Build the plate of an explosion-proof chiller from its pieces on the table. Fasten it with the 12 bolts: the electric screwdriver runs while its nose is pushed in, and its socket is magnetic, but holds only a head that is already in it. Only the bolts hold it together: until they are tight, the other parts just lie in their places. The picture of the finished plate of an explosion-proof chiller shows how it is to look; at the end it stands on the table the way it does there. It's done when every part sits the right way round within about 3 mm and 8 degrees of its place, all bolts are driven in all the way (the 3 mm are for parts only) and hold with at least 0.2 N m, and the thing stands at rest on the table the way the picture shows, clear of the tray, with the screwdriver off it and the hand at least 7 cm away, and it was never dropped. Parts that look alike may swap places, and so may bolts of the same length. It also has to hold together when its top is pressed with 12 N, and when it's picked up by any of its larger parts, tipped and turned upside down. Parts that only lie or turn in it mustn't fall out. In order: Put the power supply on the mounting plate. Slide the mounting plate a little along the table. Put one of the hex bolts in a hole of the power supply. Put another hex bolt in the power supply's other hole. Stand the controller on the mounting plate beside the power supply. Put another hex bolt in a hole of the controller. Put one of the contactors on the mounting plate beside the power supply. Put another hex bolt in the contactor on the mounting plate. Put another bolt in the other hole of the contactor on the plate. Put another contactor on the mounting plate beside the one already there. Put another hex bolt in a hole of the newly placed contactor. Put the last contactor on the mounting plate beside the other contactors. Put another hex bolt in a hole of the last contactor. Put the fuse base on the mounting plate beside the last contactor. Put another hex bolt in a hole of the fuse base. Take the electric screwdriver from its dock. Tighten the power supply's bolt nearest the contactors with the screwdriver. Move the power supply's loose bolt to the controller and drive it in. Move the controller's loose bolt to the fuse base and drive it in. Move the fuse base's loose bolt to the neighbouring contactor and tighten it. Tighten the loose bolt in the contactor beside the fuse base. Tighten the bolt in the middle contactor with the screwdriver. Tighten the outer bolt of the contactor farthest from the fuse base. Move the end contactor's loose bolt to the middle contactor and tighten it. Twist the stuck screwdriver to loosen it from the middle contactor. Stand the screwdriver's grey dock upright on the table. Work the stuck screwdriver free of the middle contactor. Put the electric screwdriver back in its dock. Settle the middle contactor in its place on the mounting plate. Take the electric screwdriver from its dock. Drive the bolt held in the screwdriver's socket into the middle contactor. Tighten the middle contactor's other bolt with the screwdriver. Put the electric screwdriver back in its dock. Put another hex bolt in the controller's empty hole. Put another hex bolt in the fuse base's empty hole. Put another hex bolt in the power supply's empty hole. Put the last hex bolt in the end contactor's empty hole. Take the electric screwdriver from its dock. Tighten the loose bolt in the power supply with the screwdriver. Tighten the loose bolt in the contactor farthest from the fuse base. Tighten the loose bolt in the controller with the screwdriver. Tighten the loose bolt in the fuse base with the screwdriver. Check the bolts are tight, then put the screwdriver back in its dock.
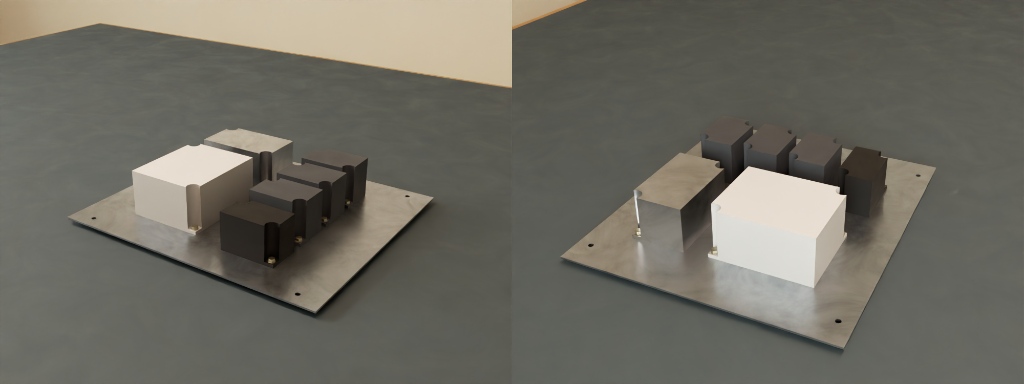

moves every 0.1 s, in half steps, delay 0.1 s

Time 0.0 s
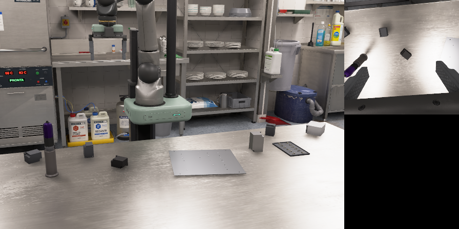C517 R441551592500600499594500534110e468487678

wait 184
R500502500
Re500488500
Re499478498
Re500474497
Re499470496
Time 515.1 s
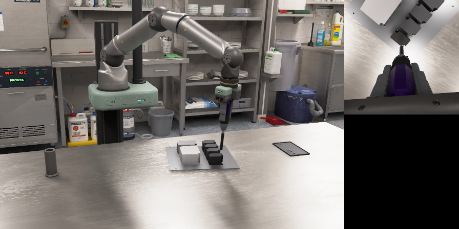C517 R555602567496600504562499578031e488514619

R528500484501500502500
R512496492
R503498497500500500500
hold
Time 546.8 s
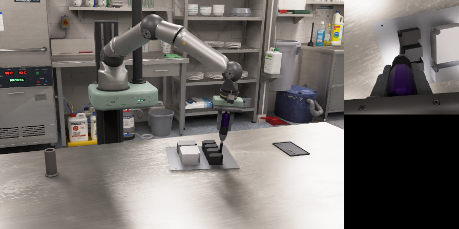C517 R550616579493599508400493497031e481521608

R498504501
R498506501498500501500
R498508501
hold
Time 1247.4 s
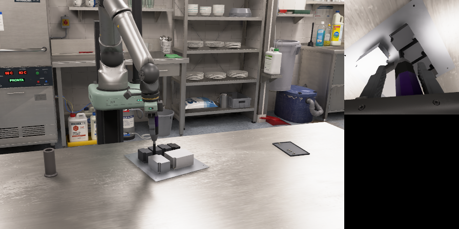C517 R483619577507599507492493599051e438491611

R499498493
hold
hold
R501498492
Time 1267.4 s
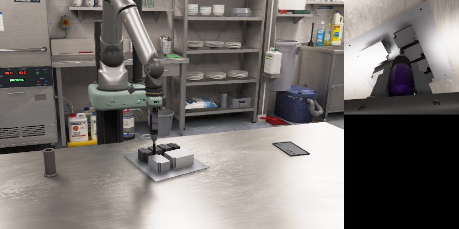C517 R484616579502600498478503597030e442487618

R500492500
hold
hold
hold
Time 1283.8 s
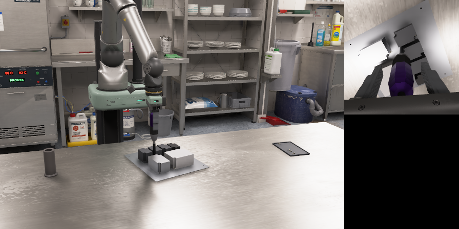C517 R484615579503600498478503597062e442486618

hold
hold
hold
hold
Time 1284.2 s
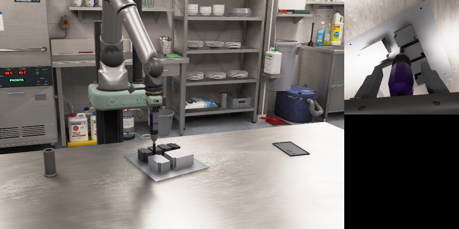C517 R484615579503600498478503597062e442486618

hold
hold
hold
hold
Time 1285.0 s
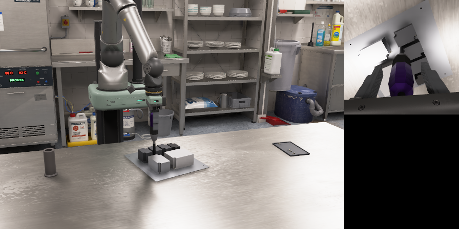C517 R484615579503600498478503597062e442486618

hold
hold
hold
hold
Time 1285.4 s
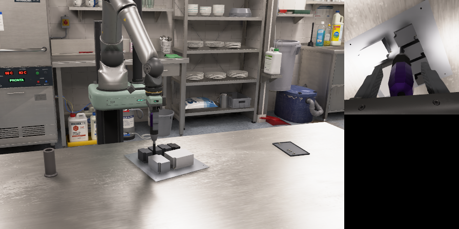C517 R484615579503600498478503597062e442486618

hold
hold
hold
hold
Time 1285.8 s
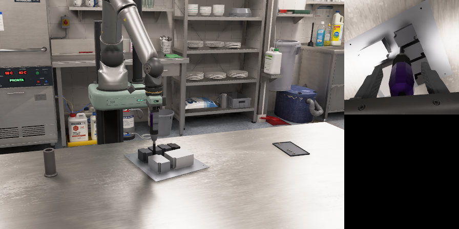C517 R484615579503600498478503597062e442486618

hold
hold
hold
hold
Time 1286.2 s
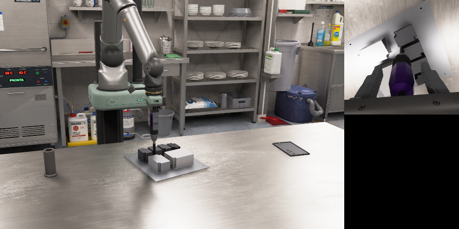C517 R484615579503600498478503597062e442486618

hold
hold
hold
R500502500500500500494
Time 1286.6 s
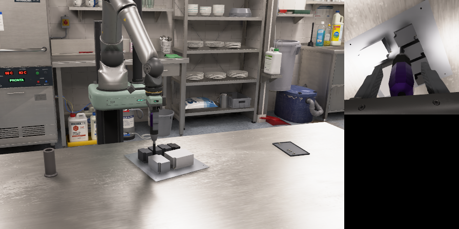C517 R484615579503600498478503597062e442486618

R499506498500498500500
R499508498
R500510500
R501508502
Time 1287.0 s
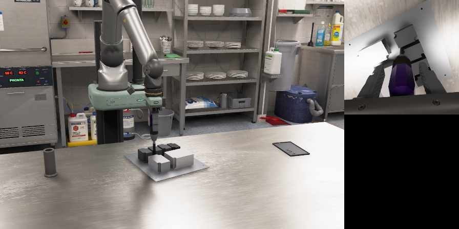C517 R484617579503600498477503597056e442487617

R498504501
hold
R500500500
hold
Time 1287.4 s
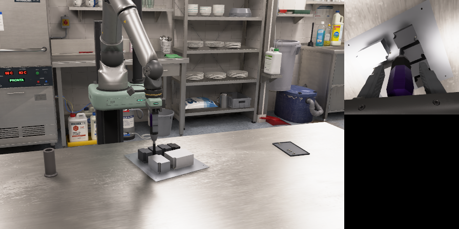C517 R484617579503600498477503597056e442487617

hold
hold
R500500500500498500460
R500500500500498500460
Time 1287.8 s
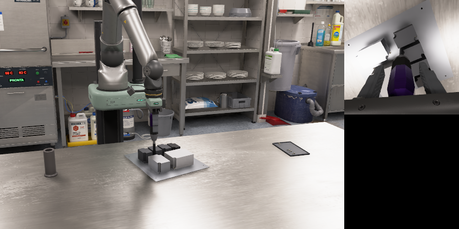C517 R484617579503600498477503597054e442487617

R500500500500500500462
hold
hold
hold
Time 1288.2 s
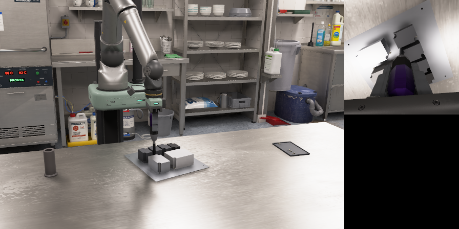C517 R484617579503600498476503597031e442487617

R500498500
hold
hold
R500500500
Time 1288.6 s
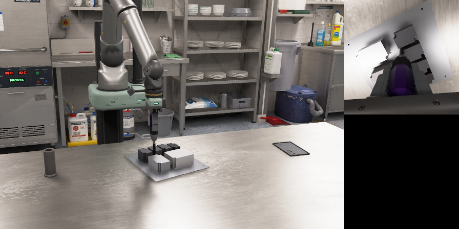C517 R484617579502600498476503597031e442487617

R500500500
hold
hold
hold
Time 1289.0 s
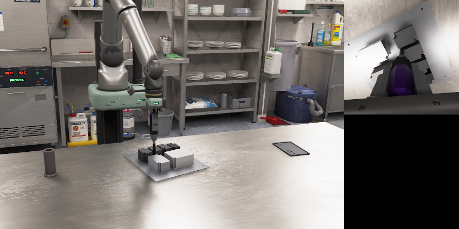C517 R484617579502600498476503597031e442487617

hold
R500500500
hold
hold
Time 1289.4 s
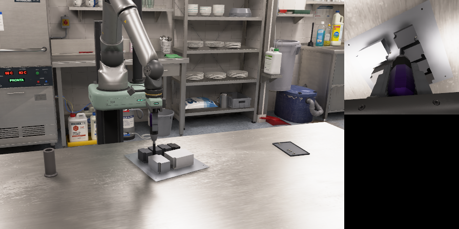C517 R484617579502600498476503597030e442487617

R500500500
R500502500
R500500500
R500500500
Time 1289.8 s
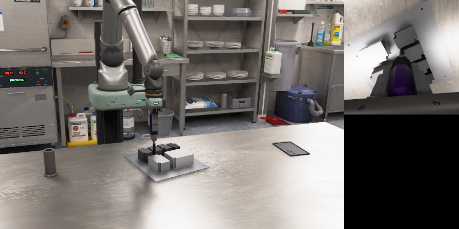C517 R484617579502600498476503597031e443487617

R500500497503500500500
R502500493506500500500
R501500492507500499500
R499500490508500501500
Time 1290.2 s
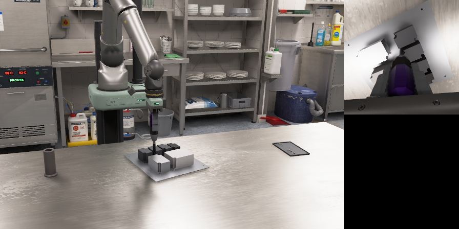C517 R484617579502600499476502597030e442488616

hold
hold
R499502493
R499502493507500499500
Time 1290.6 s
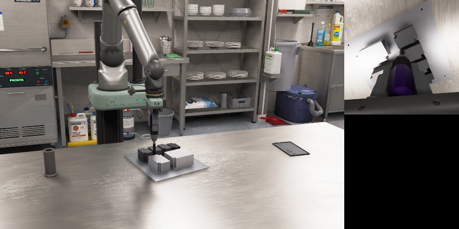C517 R484617579501600500476500597030e442488616

hold
hold
hold
hold
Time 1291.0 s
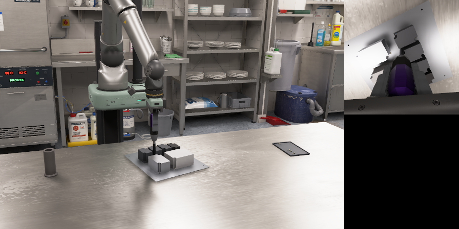C517 R484617578501600500476500597031e442488615

hold
hold
hold
hold
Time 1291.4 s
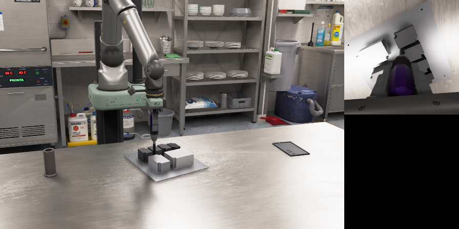C517 R484616578501600500476500597031e442488615

hold
hold
R501504492510502499500
R501502489513500500500
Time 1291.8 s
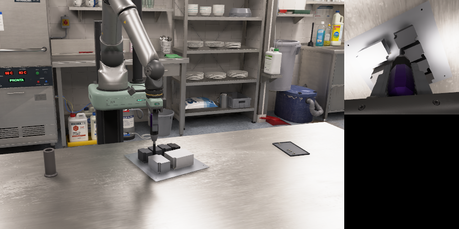C517 R484617578501600501476500597031e442488615

R502502487513500500500
R501504489513500500500
R501504492510500499500
hold
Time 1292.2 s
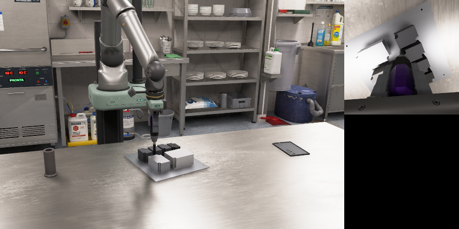C517 R485617577500600506476495597031e441491612

hold
hold
hold
hold
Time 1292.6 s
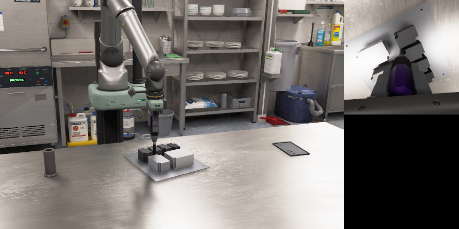C517 R485616576501600506476494597030e441491612

hold
hold
hold
hold
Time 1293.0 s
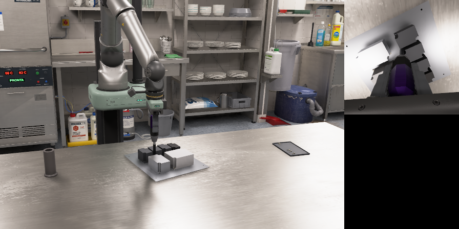C517 R485616576501600507476494597031e440491612

hold
hold
hold
hold
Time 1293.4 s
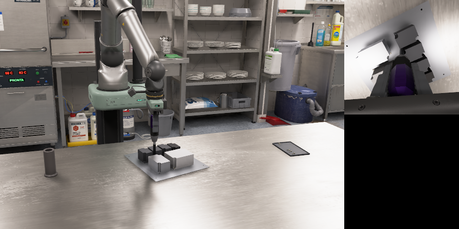C517 R485616577500600506476494597031e441491612

R502502493510500499500
R502506490511500501500
R502506490511500501500
R502506493508502501500
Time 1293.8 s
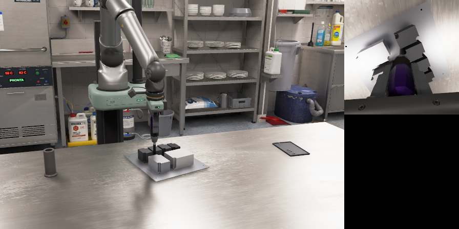C517 R485616575500599511476490597031e440493610

R502504496
R501502502
hold
hold
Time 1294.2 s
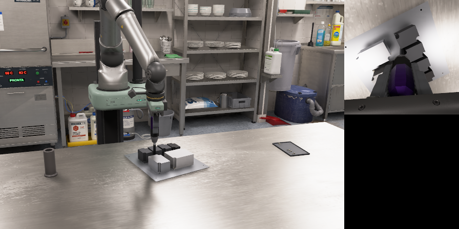C517 R485616574500599512477488597031e440494609

hold
hold
hold
hold
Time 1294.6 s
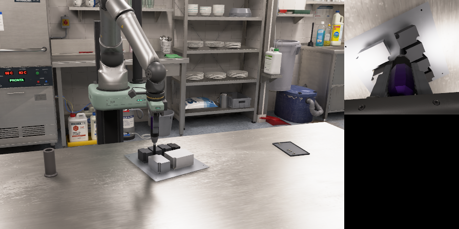C517 R485616574499599512476488596030e440494609

hold
hold
hold
hold
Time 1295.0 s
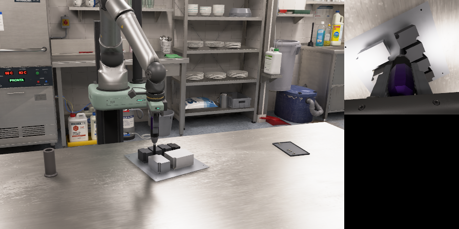C517 R485616574499599512476488596031e440494609

hold
R503504497506500500500
R503506495508502501500
R503504495510500499500
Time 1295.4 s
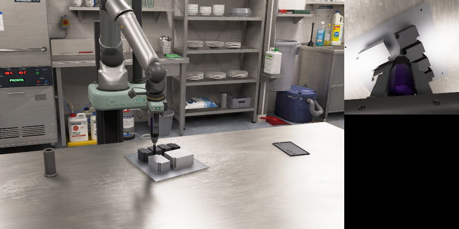C517 R485616574499599513476487596031e440494609

R502506493510502499500
hold
hold
hold
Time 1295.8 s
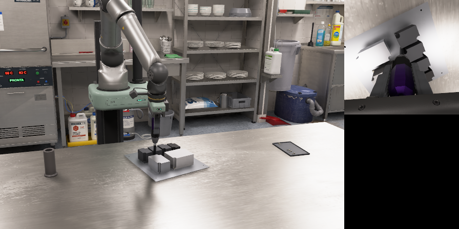C517 R486616573497599515475485596031e441496608

hold
hold
hold
hold
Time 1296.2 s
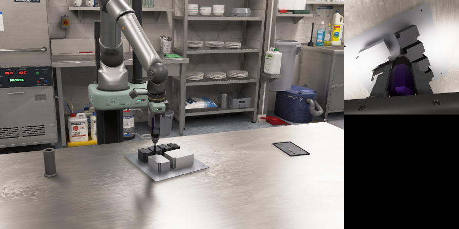C517 R486616573497599515475485596031e441496608

R499508496
R499506496
hold
R499508496
